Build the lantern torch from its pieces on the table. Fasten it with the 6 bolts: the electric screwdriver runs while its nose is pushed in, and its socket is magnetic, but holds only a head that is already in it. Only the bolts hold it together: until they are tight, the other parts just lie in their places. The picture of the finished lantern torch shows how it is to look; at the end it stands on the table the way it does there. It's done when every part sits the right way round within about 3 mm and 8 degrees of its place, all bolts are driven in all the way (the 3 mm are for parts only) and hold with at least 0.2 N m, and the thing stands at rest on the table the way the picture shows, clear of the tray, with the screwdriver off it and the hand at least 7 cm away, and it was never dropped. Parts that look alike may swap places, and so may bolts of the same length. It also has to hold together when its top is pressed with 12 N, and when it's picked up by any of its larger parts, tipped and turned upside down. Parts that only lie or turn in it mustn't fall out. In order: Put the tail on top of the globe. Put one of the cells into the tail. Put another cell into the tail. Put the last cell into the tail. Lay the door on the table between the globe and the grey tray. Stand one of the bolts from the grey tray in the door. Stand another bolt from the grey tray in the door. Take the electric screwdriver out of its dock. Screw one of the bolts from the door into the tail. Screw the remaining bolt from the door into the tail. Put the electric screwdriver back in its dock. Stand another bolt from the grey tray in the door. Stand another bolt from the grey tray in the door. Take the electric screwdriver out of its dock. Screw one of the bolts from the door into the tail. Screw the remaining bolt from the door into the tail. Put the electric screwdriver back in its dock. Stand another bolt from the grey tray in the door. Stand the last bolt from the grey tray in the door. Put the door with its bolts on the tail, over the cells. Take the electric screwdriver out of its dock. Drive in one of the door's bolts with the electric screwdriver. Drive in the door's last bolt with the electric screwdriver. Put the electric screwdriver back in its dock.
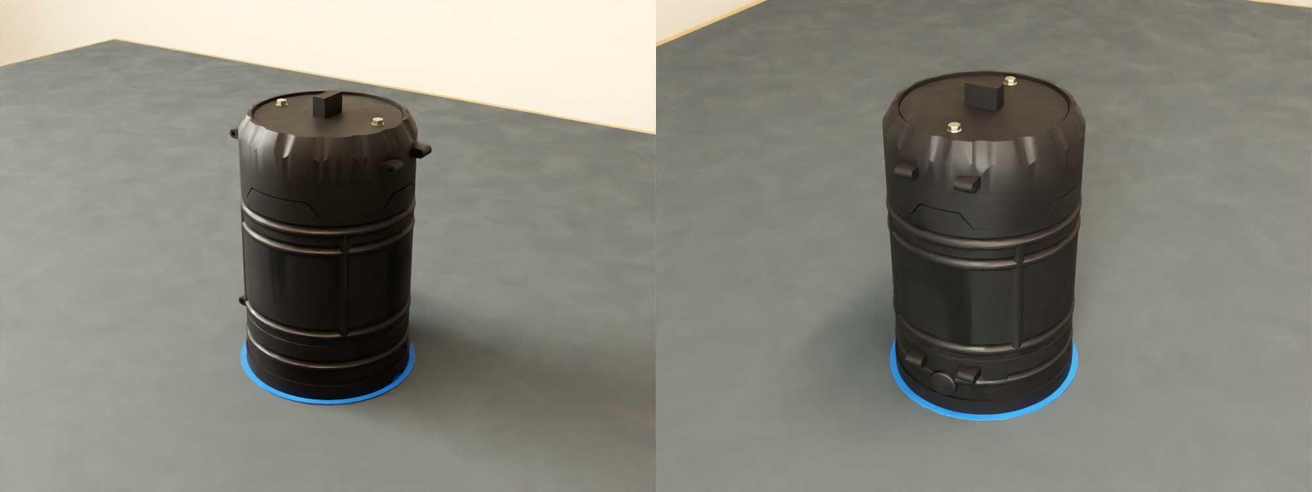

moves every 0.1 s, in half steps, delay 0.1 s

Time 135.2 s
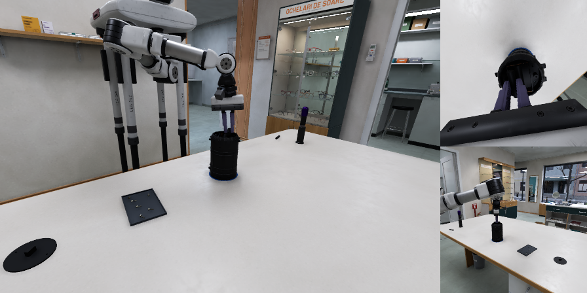C520 R511552433509600500401509509014e417475442

R502512499
R500508500
R500506500
R500506500
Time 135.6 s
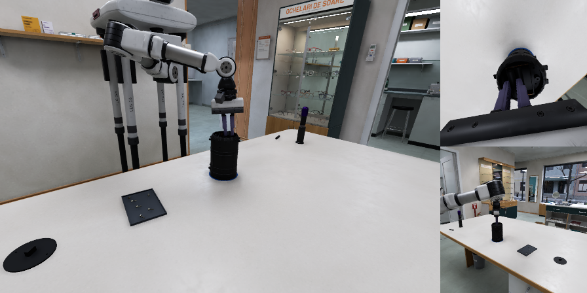C520 R511555433509600500401509509014e417477441

hold
R502506499500500500505
hold
hold
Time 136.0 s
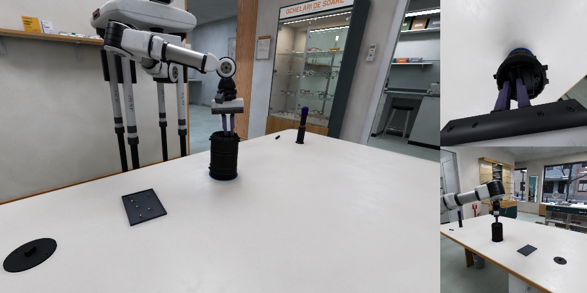C520 R511555433509600499401509509014e418477441

hold
hold
hold
hold
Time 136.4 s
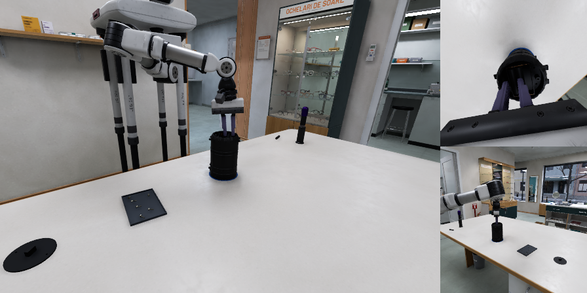C520 R511555433509600499401509509019e418477441

hold
hold
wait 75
R501500502500502500500
R503482503
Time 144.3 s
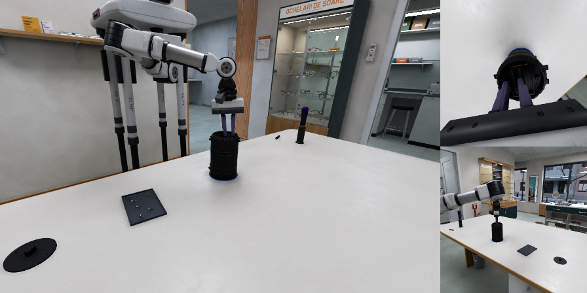C520 R511555433509600499401509509019e418477441

R516468515501504502500
R544466539501508502500
R572478562501508502500
R585486575501508502500
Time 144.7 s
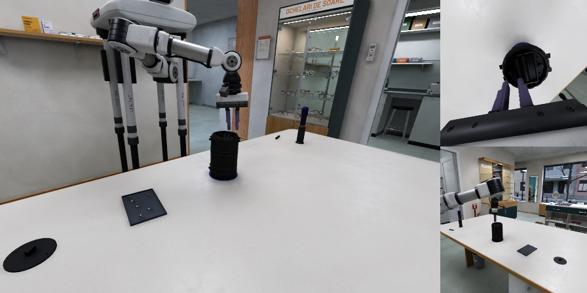C520 R517550438508600500401508513019e421474441

R586488576501508502500
R583488576500508500500
R584488573500508500500
R585488572501510502500
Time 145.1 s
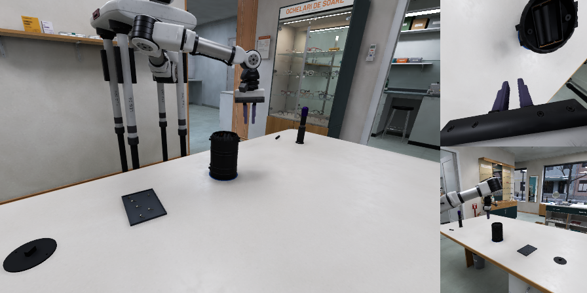C520 R536547455507600500402507519019e444471442

R586490574501510502500
R583494579501508502500
R578498583501508502500
R574504587500510500500
